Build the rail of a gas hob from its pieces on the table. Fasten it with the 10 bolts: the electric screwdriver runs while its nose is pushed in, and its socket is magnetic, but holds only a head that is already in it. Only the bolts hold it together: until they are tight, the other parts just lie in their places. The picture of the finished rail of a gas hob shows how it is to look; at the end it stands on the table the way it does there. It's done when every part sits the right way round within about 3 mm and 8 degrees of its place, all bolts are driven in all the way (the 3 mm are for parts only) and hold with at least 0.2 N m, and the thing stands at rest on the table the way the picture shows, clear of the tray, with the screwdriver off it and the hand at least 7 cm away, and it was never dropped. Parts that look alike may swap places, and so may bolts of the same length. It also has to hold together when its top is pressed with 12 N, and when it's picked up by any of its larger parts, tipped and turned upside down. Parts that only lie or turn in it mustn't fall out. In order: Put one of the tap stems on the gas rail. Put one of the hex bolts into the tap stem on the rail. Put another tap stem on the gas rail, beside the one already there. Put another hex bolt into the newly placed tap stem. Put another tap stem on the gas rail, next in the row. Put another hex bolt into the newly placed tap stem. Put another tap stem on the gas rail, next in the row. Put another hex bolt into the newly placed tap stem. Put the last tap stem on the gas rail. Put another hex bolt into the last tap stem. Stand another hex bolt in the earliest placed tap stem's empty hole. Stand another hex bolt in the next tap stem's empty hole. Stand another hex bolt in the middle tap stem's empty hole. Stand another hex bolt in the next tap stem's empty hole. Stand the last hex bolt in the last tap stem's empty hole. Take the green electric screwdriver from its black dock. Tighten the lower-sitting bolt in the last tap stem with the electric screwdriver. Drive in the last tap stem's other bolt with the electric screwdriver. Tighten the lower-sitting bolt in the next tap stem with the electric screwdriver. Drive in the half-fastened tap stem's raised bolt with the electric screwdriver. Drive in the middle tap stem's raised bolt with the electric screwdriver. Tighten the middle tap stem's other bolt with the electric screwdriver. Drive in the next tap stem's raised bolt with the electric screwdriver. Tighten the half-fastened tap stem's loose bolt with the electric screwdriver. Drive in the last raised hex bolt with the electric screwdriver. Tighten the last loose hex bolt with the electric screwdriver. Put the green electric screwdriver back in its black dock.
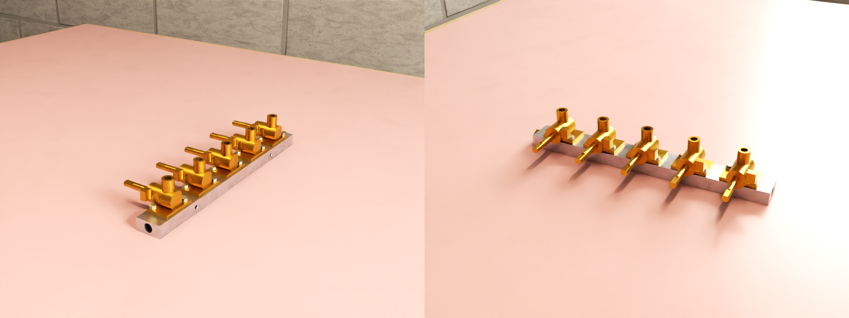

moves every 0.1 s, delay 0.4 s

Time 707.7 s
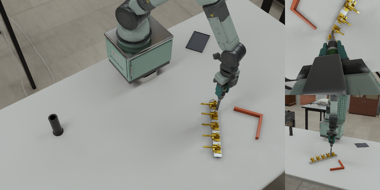C551 R587775472500600500418500443032e544654503

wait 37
R500496500
R500492500
R500486500
R500483499
R502481497
R504482495
R504488496
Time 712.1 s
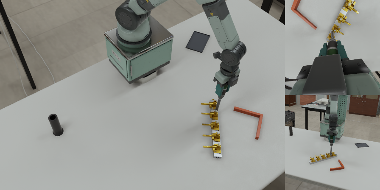C551 R587773472500600500418500443032e544653504

hold
R500499500
hold
hold
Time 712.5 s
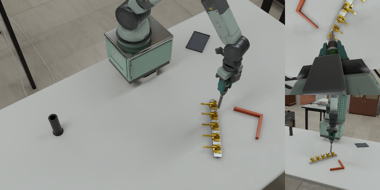C551 R588765471500600500418500443032e541650506

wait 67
R500503501
R499510502
R499514502
R500513501
R500510500
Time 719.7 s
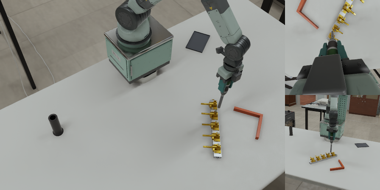C551 R588765471500600500418500443032e541650506

R500508500
R500507500
R500506500
R500505500
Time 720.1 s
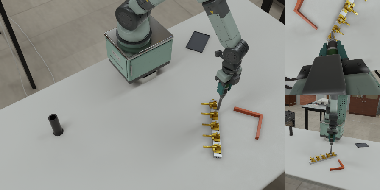C551 R588771471500600500418500443032e543652505

R500504500
R500502500
R499501501
hold
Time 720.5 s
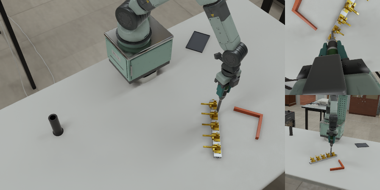C551 R588774471500600500418500443032e544654503

hold
R499500501
R498500501
R498500501
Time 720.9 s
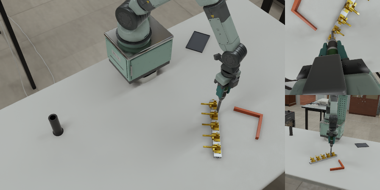C551 R588775471500600500418500443032e545655503

R498500501
hold
R499501501
R500500501
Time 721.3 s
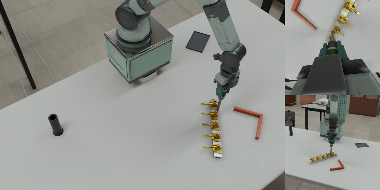C551 R587775471501600500418501443032e544654503

R500498500
hold
hold
hold
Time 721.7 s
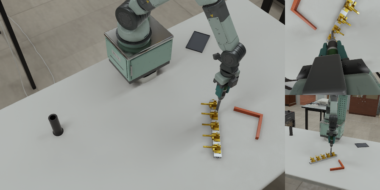C551 R587775472501600500418500443032e544654503

R501500500
R500501500
R500503500
R499504500
R499505501
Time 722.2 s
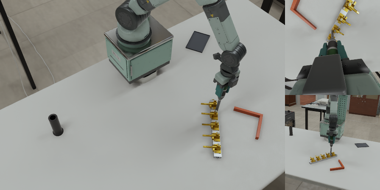C551 R587775472500600500418500443032e544654503

R499505501
hold
hold
hold
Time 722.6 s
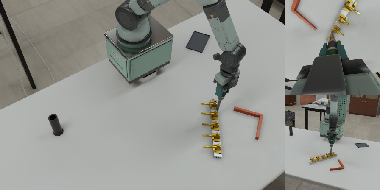C551 R587775472500600500418500443032e544654503

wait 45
R499504500
hold
hold
R499504501
hold
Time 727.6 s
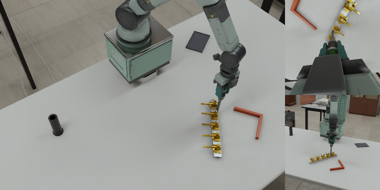C551 R587776472501600500418500443032e545655503

hold
R500504500
hold
hold
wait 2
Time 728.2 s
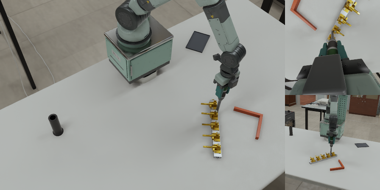C551 R587776471501600500418500443032e545655503

R499505501
hold
R499504501
hold
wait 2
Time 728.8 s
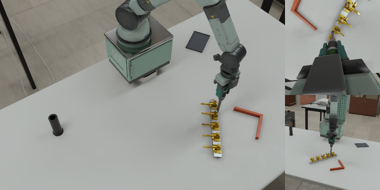C551 R588776471501600500418500443032e545655503

R499504500
hold
hold
hold
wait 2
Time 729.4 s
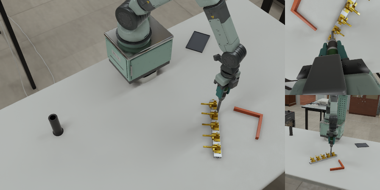C551 R588776471501600500418500443032e545655503

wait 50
R499505501
R498504502
R497504502
R497504502
R497503502
R497502502
R498501502
R498501502
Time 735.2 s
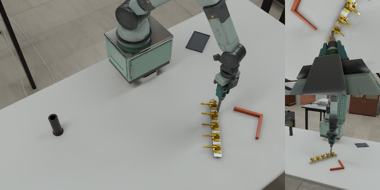C551 R587776471501600500418501443032e545655503

R498500501
R498500501
R499500501
R499500501
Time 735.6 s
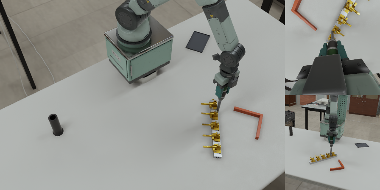C551 R587776472502600499418501443032e544654503

hold
hold
hold
hold
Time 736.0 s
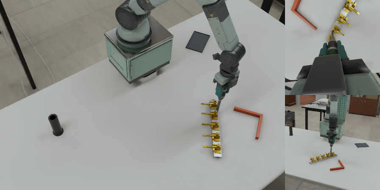C551 R587775472501600500418501443032e544654503

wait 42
R500496500
R500484499
R501475498
R500478499
R497487500
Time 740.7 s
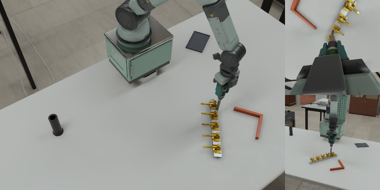C551 R587775472500600500418500443032e544654503

R489492501
R481495502
R477498502
R477500502
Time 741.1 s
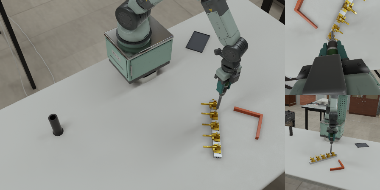C551 R587767472500600500418500443032e541650506

R477504502
R482508502
R490511501
R497513500
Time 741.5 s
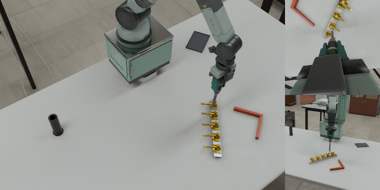C551 R580765472500600500418500443032e536647507

R500514500
R500514500
R500512500
R500508499
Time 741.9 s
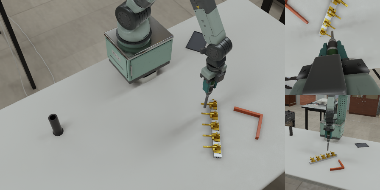C551 R572769473500600500418500443032e534646506

R499503497
R499500495
R499499495
R500499497
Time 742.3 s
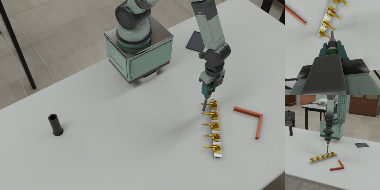C551 R572775473500600500418500443032e537649503

hold
hold
hold
R500499501
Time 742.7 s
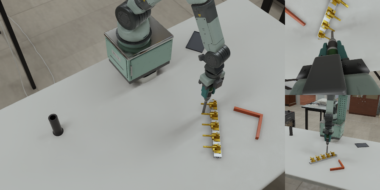C551 R572776471500600500418500443032e537650502

R500499503
R500495504
R500485503
R500477501
